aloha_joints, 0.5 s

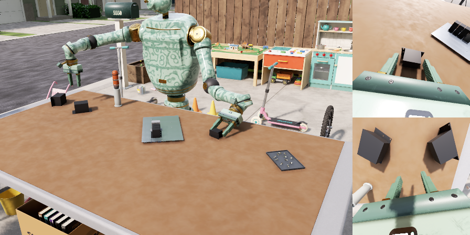R joints 83 57 -73 87 117 -112 -123, 539 -380 131, 0 0 -100, 13 -99 0, 50. L joints 34 21 59 64 79 -98 129, 528 580 23, 84 -24 -49, -28 -96 0, 65. Torso joints 269. Base. Camera 1814 1189 662, -78 -51 -37, -54 84 -3
[0.597, 0.370, 1.036, 1.120, 1.376, -1.708, 2.251, 0.59, 1.442, 1.000, -1.268, 1.511, 2.039, -1.948, -2.151, 0.45, 0.269, 0.000, 0.000, 0.000]

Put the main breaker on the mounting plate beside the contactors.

[0.610, 0.365, 1.026, 1.100, 1.349, -1.670, 2.231, 0.23, 1.442, 0.999, -1.268, 1.510, 2.039, -1.948, -2.151, 0.45, 0.269, 0.000, 0.000, 0.000]
